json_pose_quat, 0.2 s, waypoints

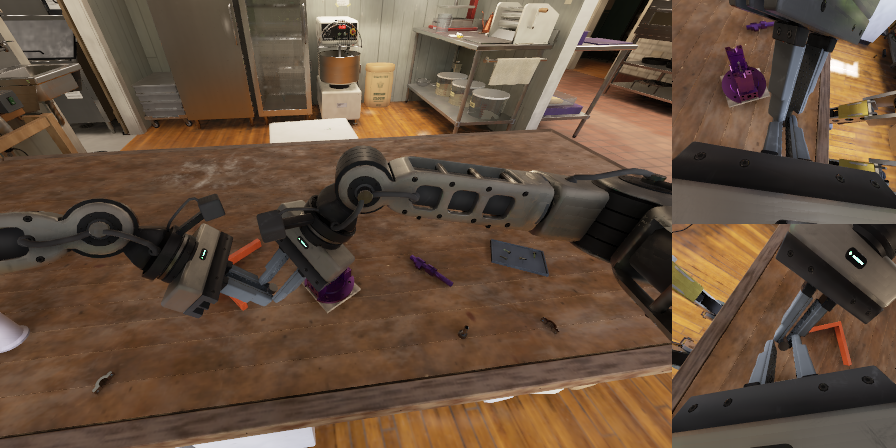R 380 46 145, -1 58 -81, 71 57 41, 23. L 380 67 129, -1 -71 -71, -100 1 0, 7. Base. Camera 124 -11 473, 75 -10 -65, -13 -99 0
{"right": {"position": [0.380, 0.046, 0.145], "rotation": [0.121, -0.366, -0.879, -0.282], "gripper": 0.023}, "left": {"position": [0.380, 0.067, 0.129], "rotation": [0.272, 0.651, -0.656, 0.268], "gripper": 0.007}, "base": [0.000, 0.000, 0.000]}

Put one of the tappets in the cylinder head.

{"right": {"position": [0.380, 0.047, 0.145], "rotation": [0.121, -0.366, -0.878, -0.282], "gripper": 0.000}, "left": {"position": [0.379, 0.066, 0.129], "gripper": 0.000}}
